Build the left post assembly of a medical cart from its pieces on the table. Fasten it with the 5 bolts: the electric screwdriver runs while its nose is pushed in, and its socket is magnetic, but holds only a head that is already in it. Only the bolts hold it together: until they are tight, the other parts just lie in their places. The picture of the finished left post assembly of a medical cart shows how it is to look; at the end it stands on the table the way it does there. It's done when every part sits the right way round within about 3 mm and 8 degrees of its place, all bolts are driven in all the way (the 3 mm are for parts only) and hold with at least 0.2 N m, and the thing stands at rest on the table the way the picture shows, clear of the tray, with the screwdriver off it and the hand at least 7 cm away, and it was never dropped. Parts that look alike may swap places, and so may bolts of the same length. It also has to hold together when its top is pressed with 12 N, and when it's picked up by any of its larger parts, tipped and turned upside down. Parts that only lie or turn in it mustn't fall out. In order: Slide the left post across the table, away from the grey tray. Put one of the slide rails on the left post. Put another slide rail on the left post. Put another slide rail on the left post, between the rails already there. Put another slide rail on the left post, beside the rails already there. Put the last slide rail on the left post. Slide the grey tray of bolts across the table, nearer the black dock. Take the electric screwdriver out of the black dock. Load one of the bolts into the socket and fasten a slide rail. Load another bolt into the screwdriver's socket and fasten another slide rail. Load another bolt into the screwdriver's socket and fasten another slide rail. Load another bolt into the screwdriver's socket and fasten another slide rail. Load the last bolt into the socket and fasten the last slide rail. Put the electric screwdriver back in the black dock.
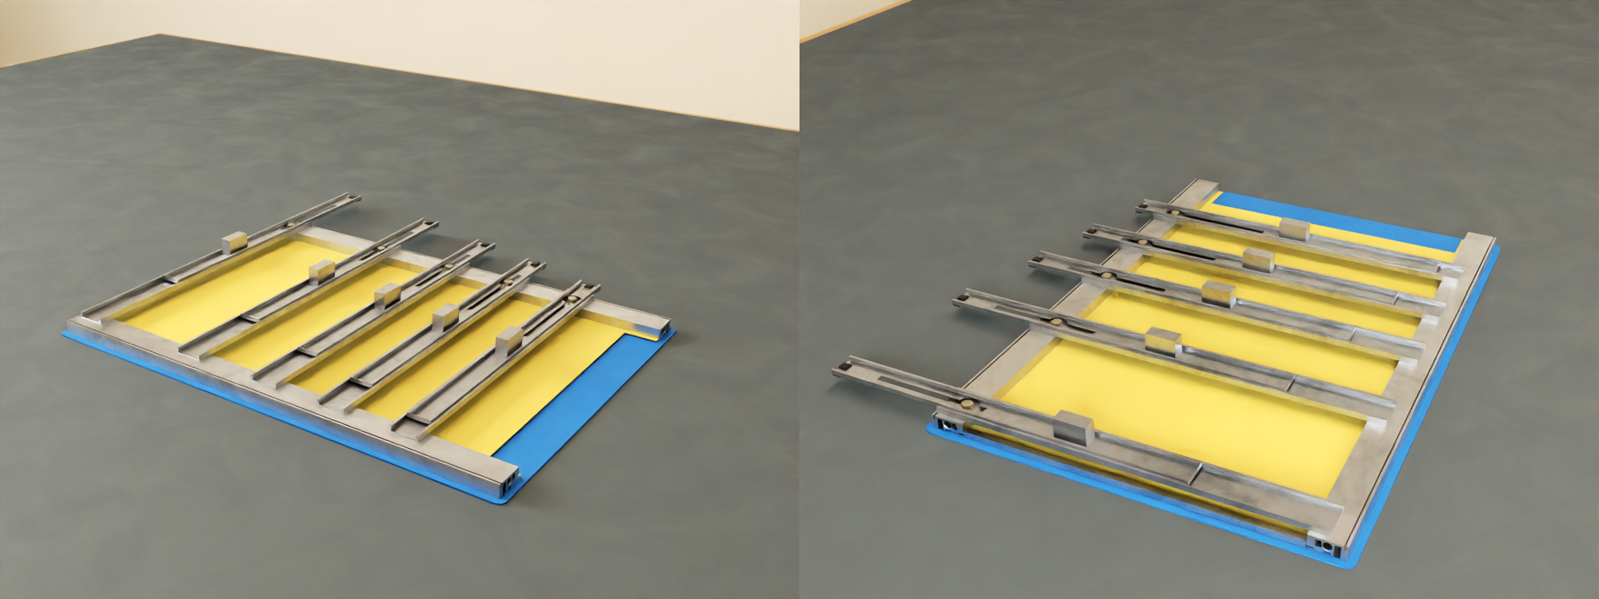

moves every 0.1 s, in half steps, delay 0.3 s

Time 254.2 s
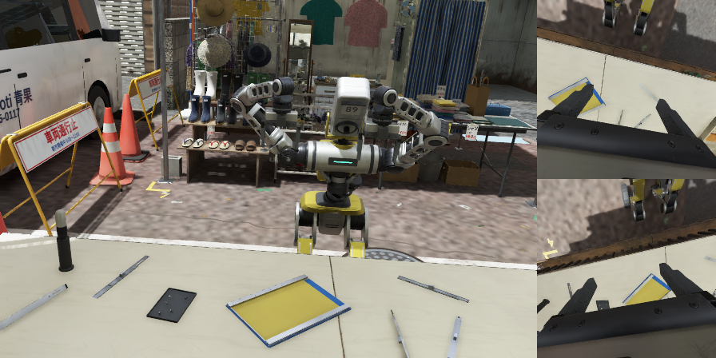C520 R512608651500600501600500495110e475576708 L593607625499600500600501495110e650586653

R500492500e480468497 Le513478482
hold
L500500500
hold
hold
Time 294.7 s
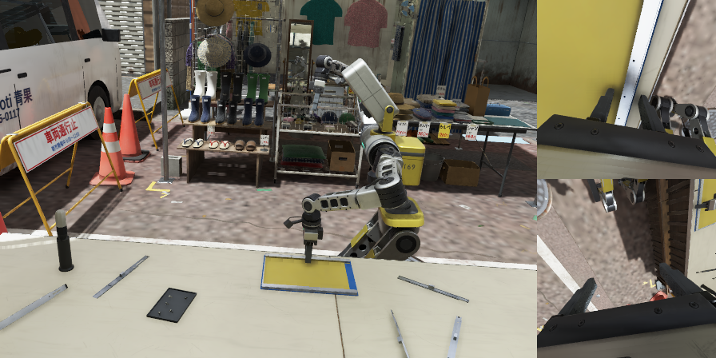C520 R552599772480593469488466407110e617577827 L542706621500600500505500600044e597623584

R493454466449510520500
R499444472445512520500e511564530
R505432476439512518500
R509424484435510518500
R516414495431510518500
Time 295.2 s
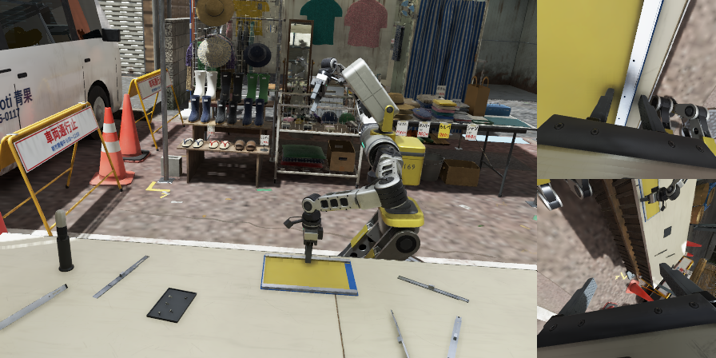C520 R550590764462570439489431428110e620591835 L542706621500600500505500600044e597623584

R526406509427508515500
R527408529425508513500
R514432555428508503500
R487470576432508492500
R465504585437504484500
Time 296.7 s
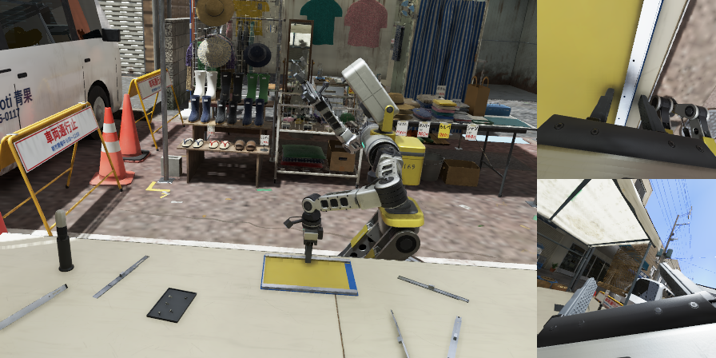C520 R533575787447445435457451576110e610658831 L542706621500600500505500600044e597623584

R465544419494468488500e457502484
R471544413494468486500e457498484
R477546409496468486500e457496484
R481546407498468486500e455494484
R487546406500470486500e455490482
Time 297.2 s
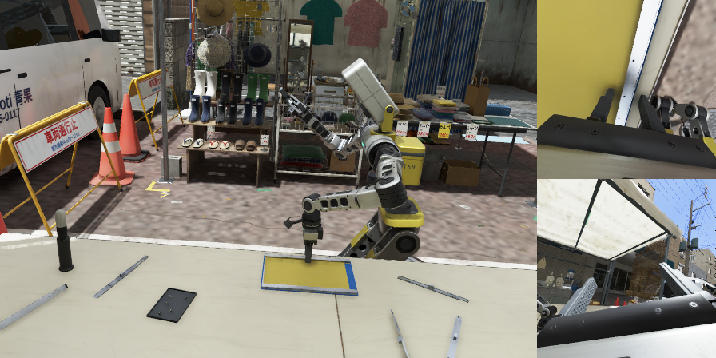C520 R521588764463445425428467560110e597660826 L542706621500600500505500600044e597623584

R491546406502472488500e457488482
R497548408502472488500e457484482
R501550408504474486500e459484485
R505552412506476486500e461480485
R509552414508478488500e463478483
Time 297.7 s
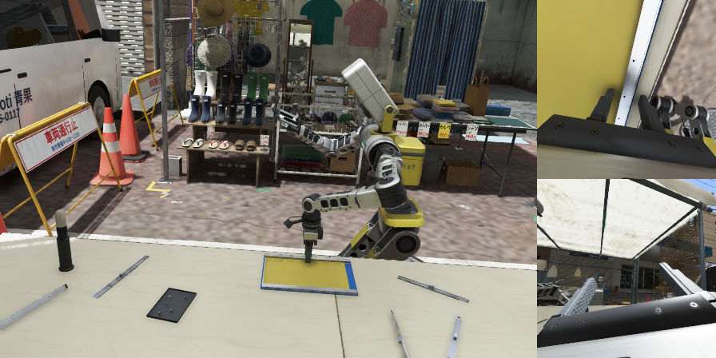C520 R518599741478448418412475540110e584657821 L542706621499600500505500600044e597623584

R511556420510480488500e463476483
R513558424510480488500e465476483
R514560432512482488500e467474483
R516560439514484490500e469472485
R514562444514486490500e471474485
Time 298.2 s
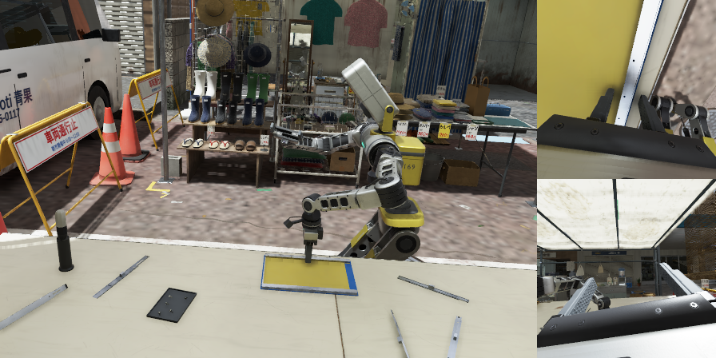C520 R520614717490455411403485518110e574652816 L542706621500600500505500600044e597623584

R514562450514488490500e473472485
R513562458514490492500e476472487
R513562466516492493500e478472487
R511560472516494495500e480472489
R509558478516494495500e482472489
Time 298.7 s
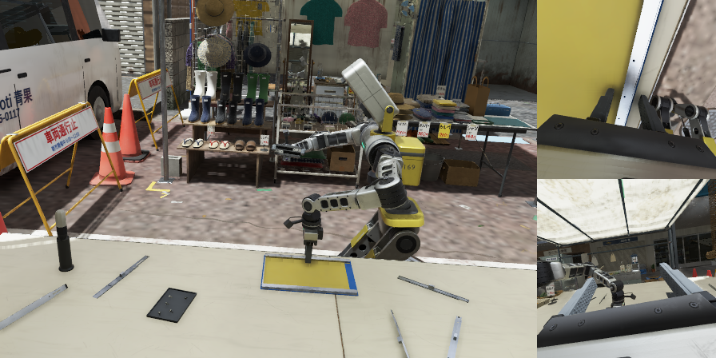C520 R524632701500468405400493502110e566645812 L542706621499600500505500600044e597623584

R507558484516496495500e484474489
R506554488516496497500e484474489
R504550492514498498500e486476490
R502546496514498498500
R502542500514498498500e490480492
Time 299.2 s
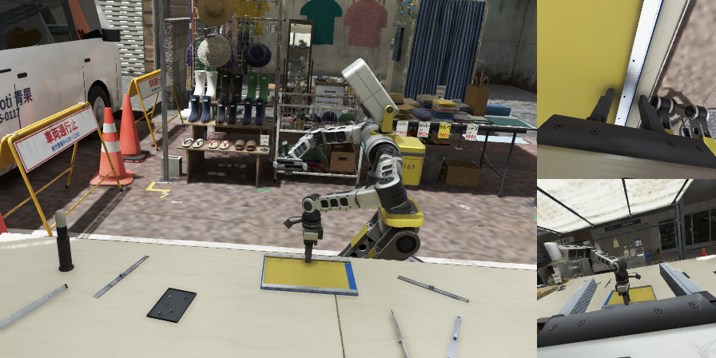C520 R527647696503481402400498497110e561638809 L542706621500600500505500600044e597623584

R500540502512500498500e490478494
R498534502510500498500
R500530504510500498500e492484494
R500524504508500500500
R500520504506500500500e496488496
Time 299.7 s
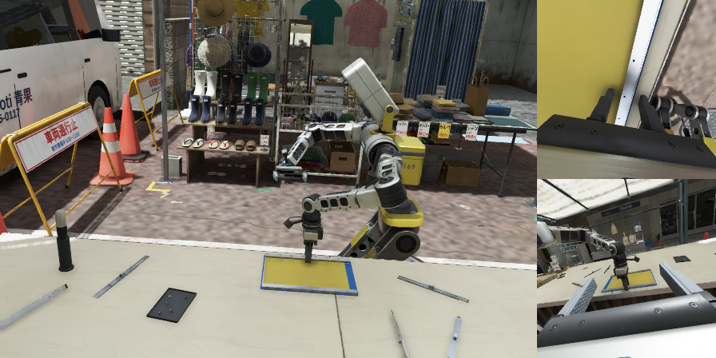C520 R527659695504493400400500496110e559634806 L542706621500600500505500600044e597623584

R498516504506500500500
R498512504
R498508502502500500500
hold
hold
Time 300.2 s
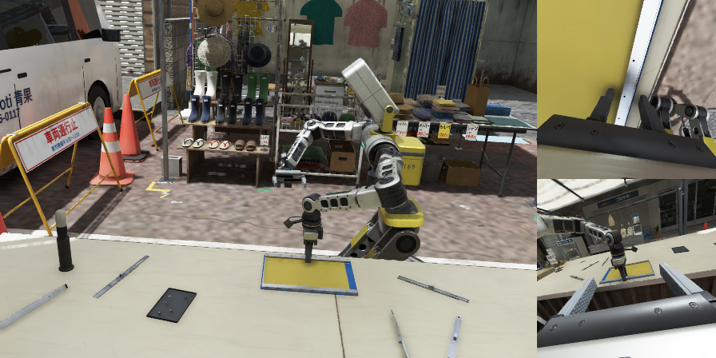C520 R527664696504499400400500496110e558631805 L542706621500600500505500600044e597623584

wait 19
L500494500
L502482498
L508472492500504500500
L515464482500510500500
L525462467500518500500
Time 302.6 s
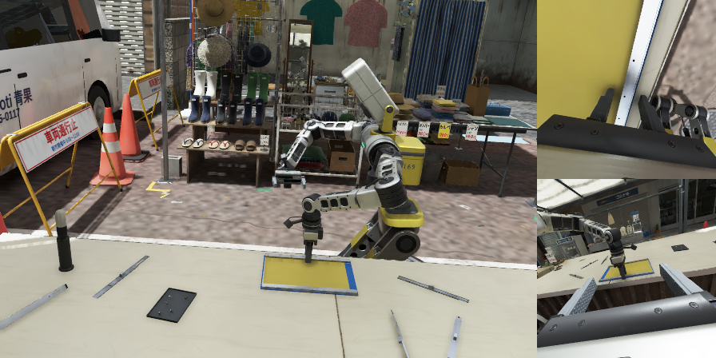C520 R526665697504500400400501496110e558631805 L542705621500600500505500600044e598623583

L536466451500526498500
L542474435500532498500
L547480422500538500526e588522505
Re498494500 L549486414500540500500
L551488414500540498500
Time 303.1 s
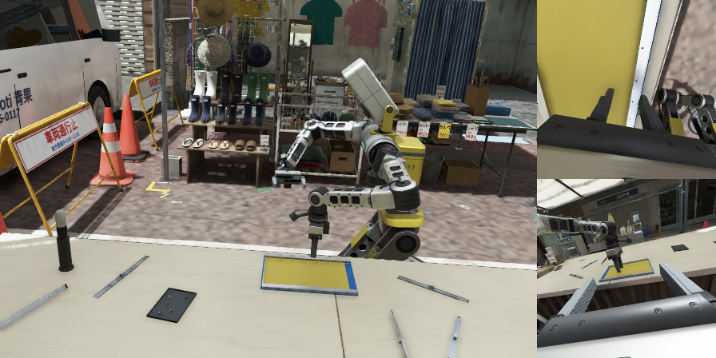C520 R526665697504499400400501496110e558631805 L549696613500600501521499598044e615625582

L551488416498542500500e569512518
L553490418498542500500
L553490420500540500500
L555490420500540498500e545504518
L553486420498542498500
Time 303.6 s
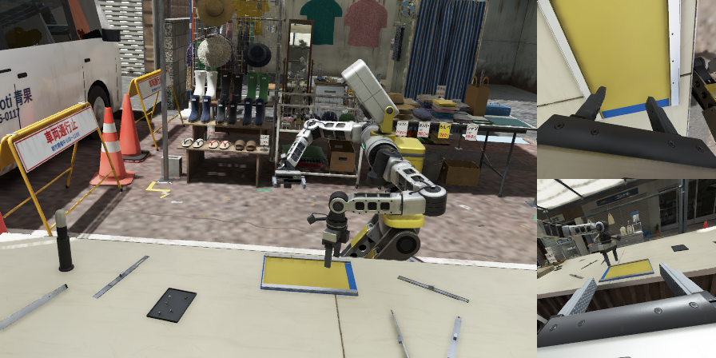C520 R526664697504499400400501496110e557630805 L562692590499600501555500583070e636629586

L549484422498542500500
L549482420498542500500e524498511
L551482414500542500500
L553484412500540500500
L555486418498540500500e506496502
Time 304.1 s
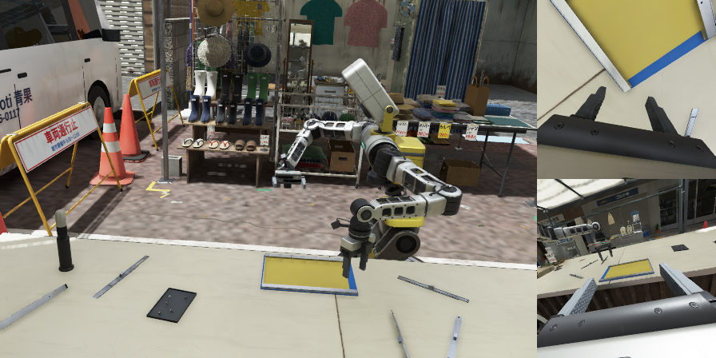C520 R526665697504500400400501496110e557630805 L577688568500600500582500557070e646629590

L553488420498542498500
L551488418498542498500
L547488422498538500500
L542488433500532500500e484498493
L532490451500524500500
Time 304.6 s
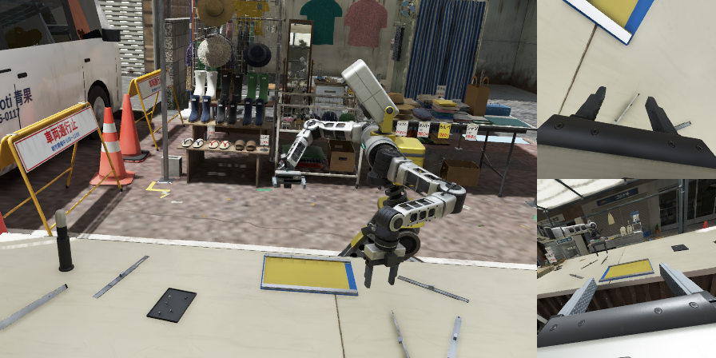C520 R526665697504500400400501496110e557630805 L592684545500600500598500521070e647627591

L521494469498518500500
L511496482
hold
L500500498
hold
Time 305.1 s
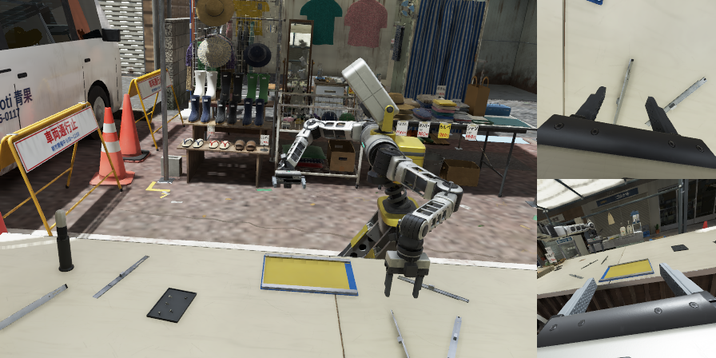C520 R526665697504500400400501496110e557630805 L601681531499600500600501498070e644626589

hold
L500500500500502500500
hold
hold
hold
hold
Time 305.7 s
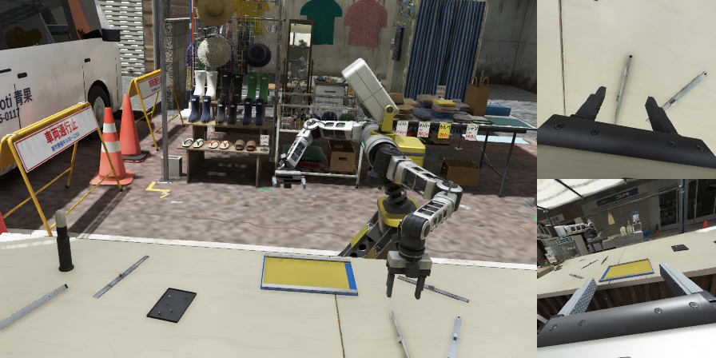C520 R526665697504500400400501496110e557630805 L601681531500600500600500497070e643626589

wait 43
L500506498500500500476
L498516496
L496532488
L495550476
L495562470
L495570472500498500500e458524487
L495564478
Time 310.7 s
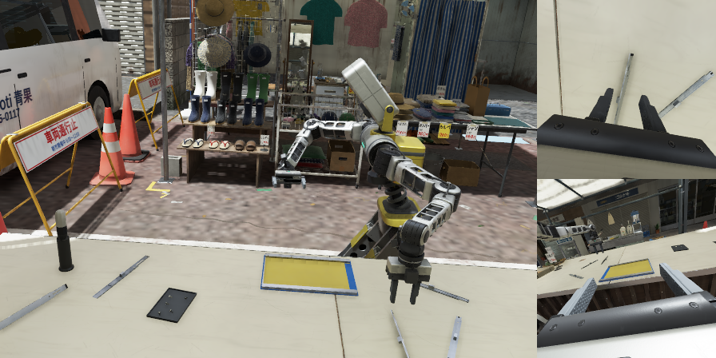C520 R526665697504500400400501496110e557630805 L600688528500600500600500497046e640628588

L495552484
L496538490
L498528494
L500520498
L500514502
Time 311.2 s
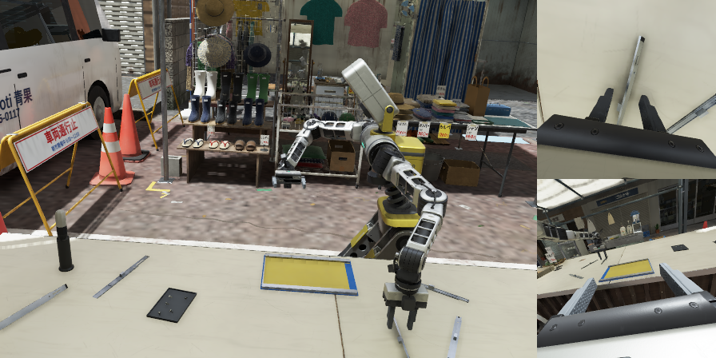C520 R526665697504500400400501496110e557630805 L599704522500600500600500498046e631633585

L498508502
hold
L500500500
L500500500500500500460
L502500500500500500460
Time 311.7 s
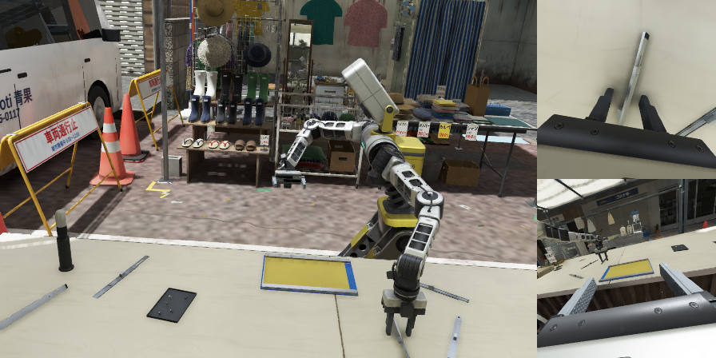C520 R526665697504500400400501496110e557630805 L599707522500600500600500498046e629634585

L500500500500500500460
L500500500500500500487
hold
hold
hold
